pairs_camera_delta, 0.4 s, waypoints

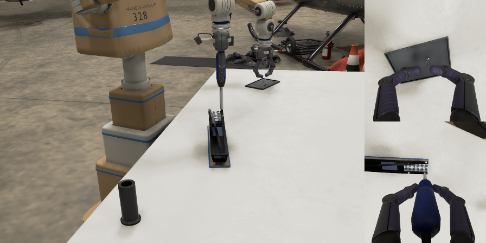R 131 -154 1372, 4 92 40, 4 -40 92, 25, tips 0 -21 146, 0 20 146. L 380 -204 1888, 5 93 37, 82 -25 51, 17, tips 0 17 130, 0 -16 131. Base. Camera 558, -6 -93 -37

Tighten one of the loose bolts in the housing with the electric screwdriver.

R: position x=+0 y=-3 z=-1 grip=-15 thumb thumb_x=+0 thumb_y=+28 thumb_z=-14 index index_x=+0 index_y=-40 index_z=-23 | L: position x=+0 y=+0 z=+0 grip=-1 thumb thumb_x=+0 thumb_y=+0 thumb_z=+0 index index_x=+0 index_y=+0 index_z=+0
